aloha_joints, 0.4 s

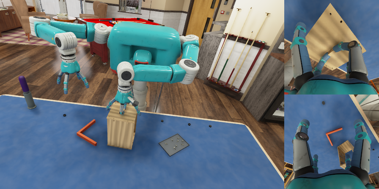R joints 69 80 -60 121 97 -90 -33, 384 -321 268, 0 0 -100, 1 100 0, 126, tips 0 -73 123, 72 0 123, 0 72 123, -72 0 123. L joints 83 10 -67 70 -101 93 72, 454 -49 196, 0 0 -100, 100 -4 0, 13, tips 0 14 111, 79 0 120, 0 -13 111, -79 0 120. Torso joints 474. Base. Camera 1038 39 695, -83 -1 -55, -9 99 11
[1.457, 0.170, -1.175, 1.218, -1.762, 1.617, 1.253, 0.10, 0.000, 0.014, 0.111, 0.079, 0.000, 0.120, 0.000, -0.013, 0.111, -0.079, 0.000, 0.120, 1.209, 1.396, -1.038, 2.117, 1.693, -1.573, -0.571, 1.00, 0.000, -0.073, 0.123, 0.072, 0.000, 0.123, 0.000, 0.072, 0.123, -0.072, 0.000, 0.123, 0.474, 0.000, 0.000, 0.000]

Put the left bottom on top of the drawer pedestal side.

[1.454, 0.168, -1.178, 1.219, -1.765, 1.614, 1.255, 0.00, 0.000, 0.009, 0.110, 0.079, 0.000, 0.120, 0.000, -0.007, 0.107, -0.080, 0.000, 0.119, 1.208, 1.397, -1.038, 2.117, 1.693, -1.572, -0.571, 1.00, 0.000, -0.073, 0.123, 0.072, 0.000, 0.123, 0.000, 0.072, 0.123, -0.072, 0.000, 0.123, 0.474, 0.000, 0.000, 0.000]
